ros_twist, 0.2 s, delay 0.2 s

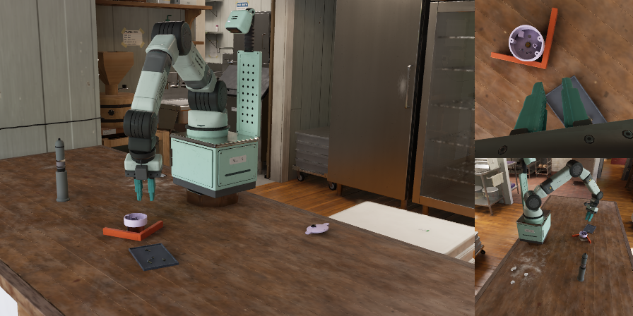R 425 212 151, -19 -23 -95, -74 67 -1, 24. Camera 1214 1442 597, -66 -71 -23, -74 68 1

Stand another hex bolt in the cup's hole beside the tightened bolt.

twist: {linear: {x: 0.045, y: 0.090, z: 0.013}, angular: {x: 0.25, y: -0.44, z: -1.02}}
gripper: {position: 0.024}
